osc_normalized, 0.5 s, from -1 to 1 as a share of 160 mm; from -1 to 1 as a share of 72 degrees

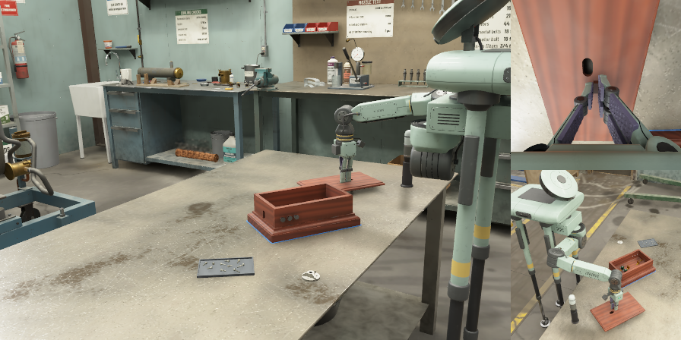R 636 -305 809, 0 0 -100, -82 57 0, 8. Base. Camera -125 1383 1359, 55 -79 -27, -82 -57 -3

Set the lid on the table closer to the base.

[-0.055, 0.458, -0.040, 0.001, -0.008, -0.119, 1.00, 0.000, 0.000, 0.000]
